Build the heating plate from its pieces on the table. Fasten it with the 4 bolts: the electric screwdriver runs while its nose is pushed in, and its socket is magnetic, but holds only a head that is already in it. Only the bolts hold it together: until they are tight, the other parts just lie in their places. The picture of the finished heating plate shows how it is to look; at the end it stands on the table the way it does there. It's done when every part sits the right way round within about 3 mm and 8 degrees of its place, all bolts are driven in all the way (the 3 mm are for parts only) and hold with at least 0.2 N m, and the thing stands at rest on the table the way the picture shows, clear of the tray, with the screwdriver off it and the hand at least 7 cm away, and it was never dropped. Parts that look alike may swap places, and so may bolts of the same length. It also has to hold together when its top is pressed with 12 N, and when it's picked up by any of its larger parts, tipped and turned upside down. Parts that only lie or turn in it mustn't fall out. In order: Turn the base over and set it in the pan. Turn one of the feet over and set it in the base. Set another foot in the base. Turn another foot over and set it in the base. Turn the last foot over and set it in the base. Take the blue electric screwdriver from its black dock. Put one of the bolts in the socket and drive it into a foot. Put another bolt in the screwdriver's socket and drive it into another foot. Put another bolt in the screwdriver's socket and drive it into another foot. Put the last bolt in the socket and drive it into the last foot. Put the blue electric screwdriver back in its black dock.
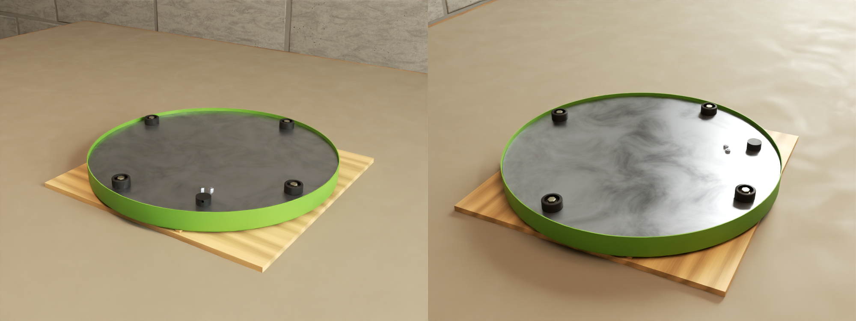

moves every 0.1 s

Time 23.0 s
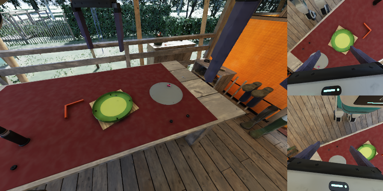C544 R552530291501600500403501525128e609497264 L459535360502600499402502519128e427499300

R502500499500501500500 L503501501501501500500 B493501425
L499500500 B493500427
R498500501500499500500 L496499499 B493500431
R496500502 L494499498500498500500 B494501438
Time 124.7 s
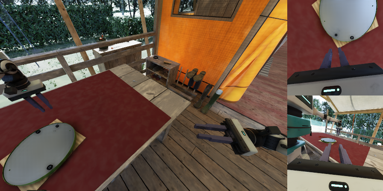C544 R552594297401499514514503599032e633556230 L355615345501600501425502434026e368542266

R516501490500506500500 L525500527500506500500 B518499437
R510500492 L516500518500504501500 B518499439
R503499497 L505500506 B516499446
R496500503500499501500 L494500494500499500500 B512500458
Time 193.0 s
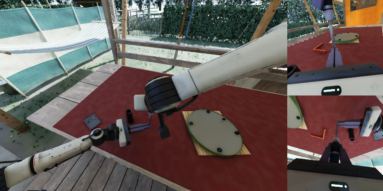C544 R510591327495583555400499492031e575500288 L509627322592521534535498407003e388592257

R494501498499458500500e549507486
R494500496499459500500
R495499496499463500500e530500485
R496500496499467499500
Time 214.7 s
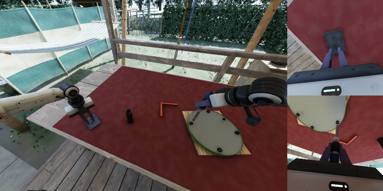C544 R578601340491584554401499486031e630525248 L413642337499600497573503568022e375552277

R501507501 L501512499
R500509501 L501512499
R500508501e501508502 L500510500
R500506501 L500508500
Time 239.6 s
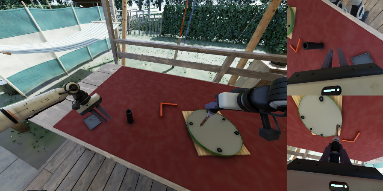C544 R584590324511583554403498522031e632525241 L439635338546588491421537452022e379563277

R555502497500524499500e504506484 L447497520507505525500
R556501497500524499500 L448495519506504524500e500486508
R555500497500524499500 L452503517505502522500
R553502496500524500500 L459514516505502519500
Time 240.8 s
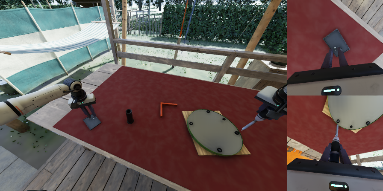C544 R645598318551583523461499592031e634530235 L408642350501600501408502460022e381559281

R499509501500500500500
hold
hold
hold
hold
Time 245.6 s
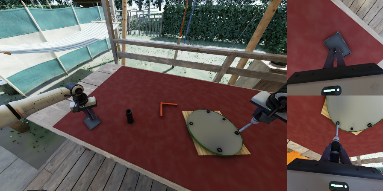C544 R645604318551583523461499592031e634531236 L410646347501600501409502459012e381560280

R499504500 L500506499
R500503500 L500504500
R500503500
R500502500
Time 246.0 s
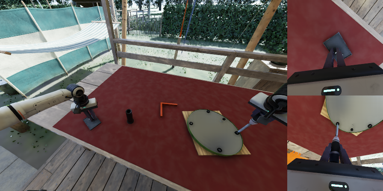C544 R645606318551583523461499592031e634531236 L410648347501600501409502459012e381561280

R500501500
R500501500
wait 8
R500499500
R500498500
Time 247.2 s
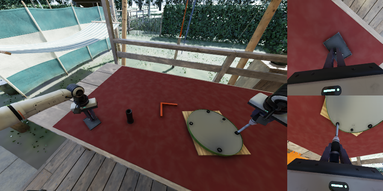C544 R645607318551583523461499592031e634531236 L410648347501600501409502459012e381561280

R500496500
R500495501
hold
L500500500500500500495
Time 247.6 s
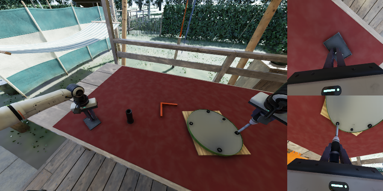C544 R645606318551583523461499592031e634531236 L410648347501600501409502459012e381561280

R500499500
R500500500
R499502500
R499502500
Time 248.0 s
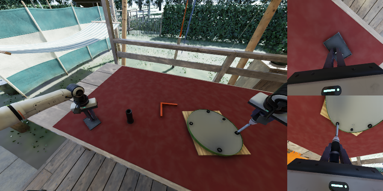C544 R645607318551583523461499592031e634531237 L410648347501600501409502459012e381561280

R500501500
R500501500
hold
L500500500500500500497
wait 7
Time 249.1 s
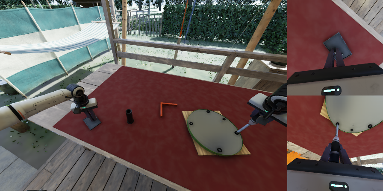C544 R645607318551583523461499592031e634531237 L410648347501600501409502459008e381561280

R499500500
R499501500
R499502500
R500502500
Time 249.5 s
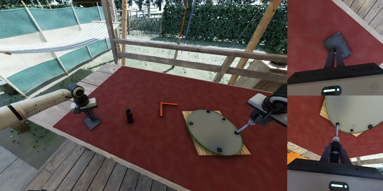C544 R645608318551583523461499592031e634531237 L410648347501600501409502459008e381561280

R500501500
hold
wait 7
R500500500
R500501500
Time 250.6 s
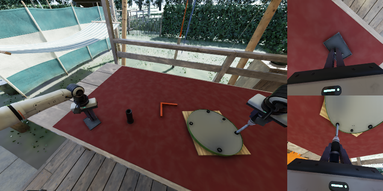C544 R645608318551583523461499592031e634531237 L410648347501600501409502459008e381561280

R500502499
R499502499
R499503499
R499505499
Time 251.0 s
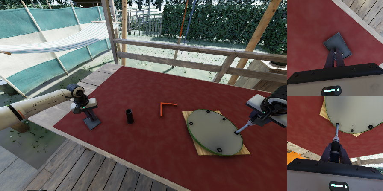C544 R645609318551583523461499592031e634532238 L410648347501600501409502459008e381561280

R500506499
R500506499 L500500500
R500506499
R500506498
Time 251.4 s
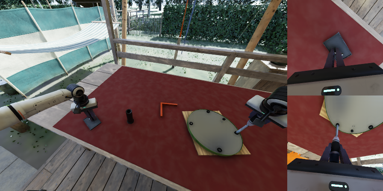C544 R645610318552583523461499592031e634532238 L410648347501600501409502459008e381561280

hold
hold
R500506499
hold
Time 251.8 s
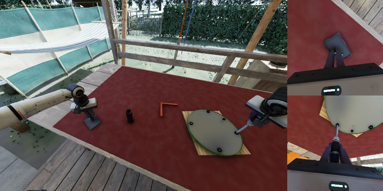C544 R645610318552582523461499592031e634532237 L410648347501600501409502459008e381561280

hold
hold
hold
hold
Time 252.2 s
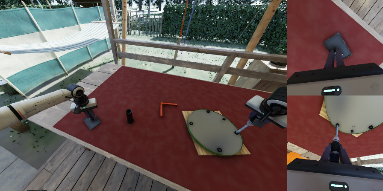C544 R645610318552582523461499592031e634532238 L410648347501600501409502459008e381561280

hold
hold
R500505498
hold
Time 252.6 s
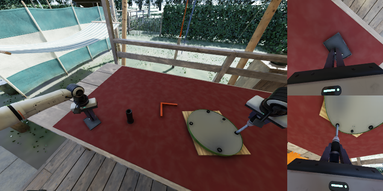C544 R645610318552582523461499592031e634532237 L410648347501600501409502459008e381561280

hold
hold
hold
R499505499
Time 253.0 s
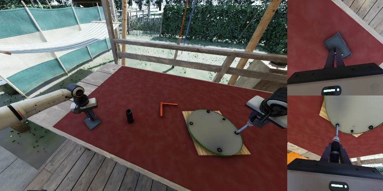C544 R645610318551582523461498592031e634532237 L410648347501600501409502459008e381561280

hold
hold
R500505498
hold
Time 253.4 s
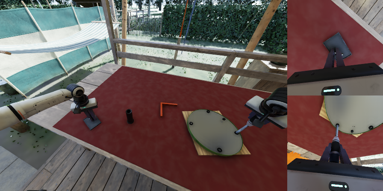C544 R645610318552582523461499592031e634532238 L410648347501600501409502459008e381561280

hold
hold
R500506499
hold
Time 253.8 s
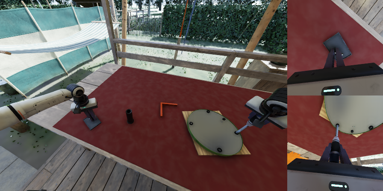C544 R645611318552582523461498592031e634532238 L410648347501600501409502459008e381561280

R500506498
hold
hold
hold
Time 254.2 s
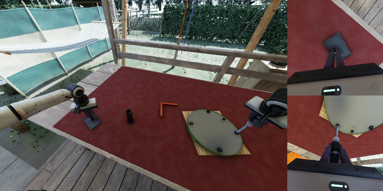C544 R645611318551582524461498592031e634532237 L410648347501600501409502459008e381561280

hold
hold
R500506498
hold
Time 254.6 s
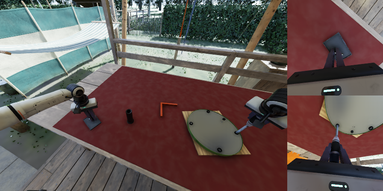C544 R645611318551582524459499591031e634532237 L410648347501600501409502459008e381561280

hold
hold
hold
hold
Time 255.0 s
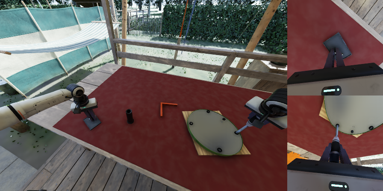C544 R645611318551582524461498592031e634532238 L410648347501600501409502459008e381561280

hold
hold
R500506499
hold
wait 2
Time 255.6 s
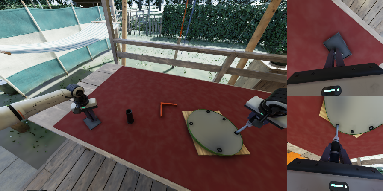C544 R645611318551583523461499592031e634532238 L410648347501600501409502459008e381561280

hold
hold
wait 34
R500502499 L502500498500497500500
R500497500 L504500495500493500500
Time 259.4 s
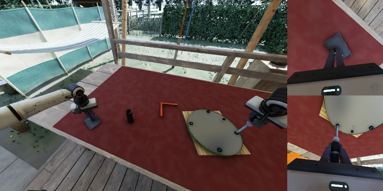C544 R645611318551583523461499592031e634532238 L411648346501600501410502456008e381561280

R500489500 L505499493500491500500
R498479501 L505499492500490500500
R487474501500497500500 L504500491500490500500
R469481502500493500500 L505501491500490500500
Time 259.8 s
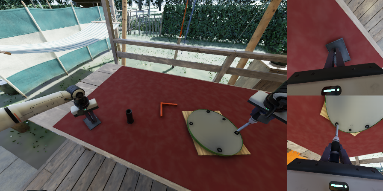C544 R641603319550583525458499591031e634531236 L412648342501600502418502443008e379561278

R457487503500491500500 L506501492500490500507
R452491503500490500500 L504501494500491500500
R450492503500489500500 L502501495499494500500
R449493503500489500500
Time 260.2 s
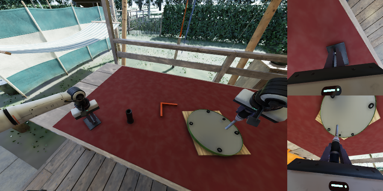C544 R619599320546583533444499583031e633529241 L414648339500600502425501434015e379561277

R450493504500489500500
R450493504499489501500e490488524
R450493504499489501500 L501500500
R450493504500489500500
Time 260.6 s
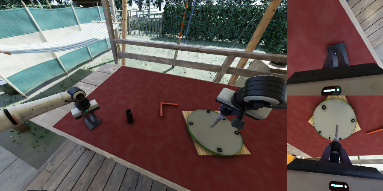C544 R600596322540583538432499573031e629524252 L414648339500600501425501434015e379561277

R450493503500489500500 L500500500
R450493503500489501500e482487528
R451493503500489501500 L498500502
R450493503500489500500 L496500505501500500500
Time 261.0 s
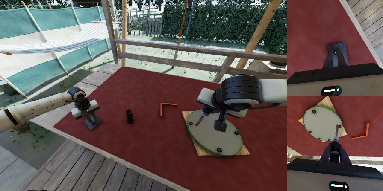C544 R576593324532583545419499559031e620520265 L414649340500600501425501434015e379561278

R449494503500489500500 L495499507
R449493503500489501500e472489526 L493499508
R450493502500489501500 L494499507
R450493502500489500500 L494499507501500501500
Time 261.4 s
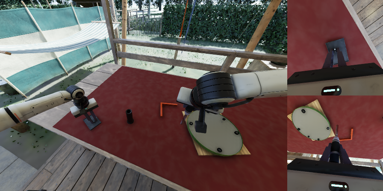C544 R553590326524583550411499545031e608515277 L411648343500600502425502434015e379561278

R450494503500489500500 L495499506
R450494503500488501500 L497500503
R450493503501488501500
R450492503501489500500e466493515
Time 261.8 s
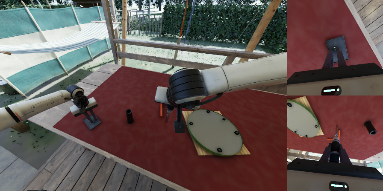C544 R531588328515583554404499529031e593513287 L410648344499600503425501434015e380561279

R452495502500490500500
R455500500500491501500
R464506497500494501500
R475510495500497500500
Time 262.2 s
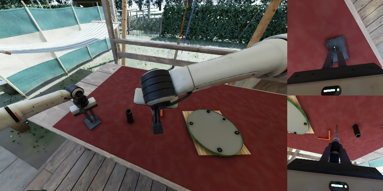C544 R515588328509583555402499519031e578512293 L410647344499600503425501434015e380561279

R486509496
R495505498
hold
hold
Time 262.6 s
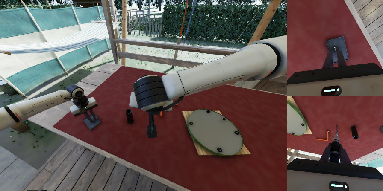C544 R511591327509583555402499518031e574513294 L410647344499600503425501434015e380561279

hold
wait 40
L500501500
L499502500500499500500
L499503500
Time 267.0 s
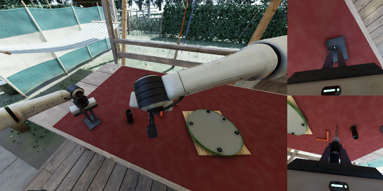C544 R511591327509583555402499518031e574513294 L410648344499600503425501434015e380561279

L499503500500499500500
hold
hold
R499499500 L499501500500500500485
hold
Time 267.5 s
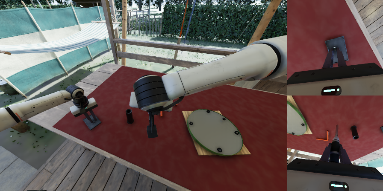C544 R511591327509583555402499518031e574513294 L410648344500600503426502433015e380561279

hold
hold
hold
L500501500
hold
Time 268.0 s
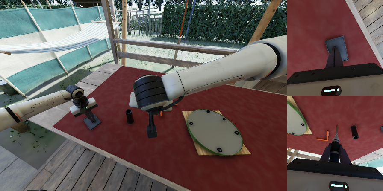C544 R511591327509583555402499518031e574513294 L409648344500600503426501433003e380561279

hold
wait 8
L500494500
L501484500
L511477496499496495500
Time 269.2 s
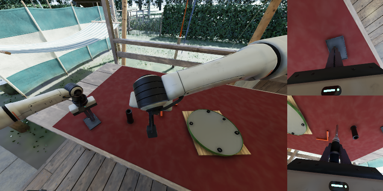C544 R511591327509583555402499518031e574513294 L410644344500600503426502432003e379560278

L528476489496490487500
L541482484494486480500
L550490481493483475500
L554493480493482473500
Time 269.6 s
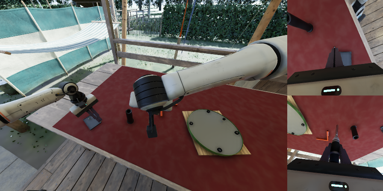C544 R511591327509583555402499518031e574513294 L427638338526596498443514419003e376560275

L554493480493481473500
L555492481493481472500
L555492482493481472500
L555492482493481472500
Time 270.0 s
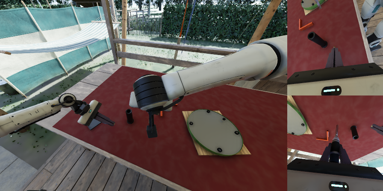C544 R511591327509583555402499518031e574513294 L455635327567574503481521404003e373563267

L554491482493481472500
L553490483494481472500
L551490484494481473500
L550490485493481473500
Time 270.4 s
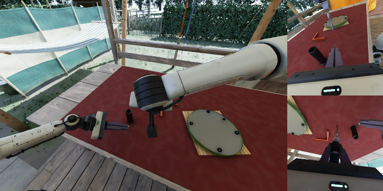C544 R511591327509583555402499518031e574513294 L479630320588543519516511402003e372571257

L549491485493482474500
L543495491495486480500
L536500499497491488500
L530503504499496495500
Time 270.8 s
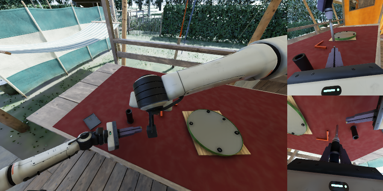C544 R511591327509583555402499518031e574513294 L496628317592521533535498406003e381588248

L524505506
L517503506500500500500
L510502504
L505501502
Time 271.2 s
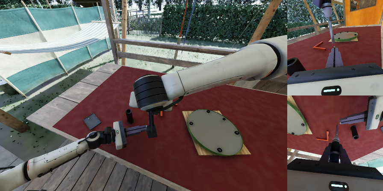C544 R511591327509583555402499518031e574513294 L504629320592520534536498407003e386592252

L502501500
hold
hold
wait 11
L502499501
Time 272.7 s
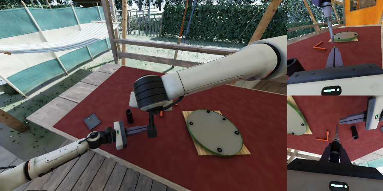C544 R511591327509583555402499518031e574513294 L505630319592520534535498407003e386592253

L504498502
L505498503
L505498504
L505499504
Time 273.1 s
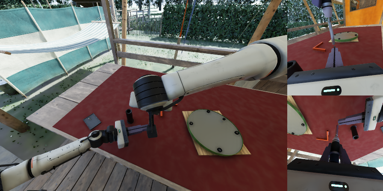C544 R511591327509583555402499518031e574513294 L507629321592520534535498406003e387592255

L506499503
L504498501
hold
L500499500
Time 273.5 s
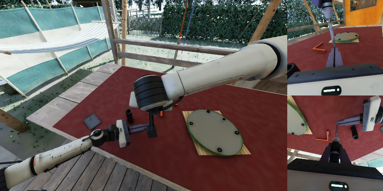C544 R511591327509583555402499518031e574513294 L508628321592520534536498407003e388592256

hold
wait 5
L500499500
L500497500
L500496500
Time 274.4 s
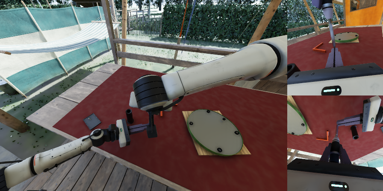C544 R511591327509583555402499518031e574513294 L508628322592520534535498407003e388592257

R500499500500498500500 L500496500
R499499500500489500500
R497500499500479501500
R495500499500467501500 L500499500
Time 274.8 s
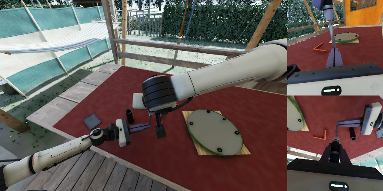C544 R510591327499583556400498501031e581514292 L508627322592521534535498406003e387591257

R493500498499457500500e549505482
R494500497499457500500 Le500497502
R495501495500460500500e535502480
R495501495500464500500
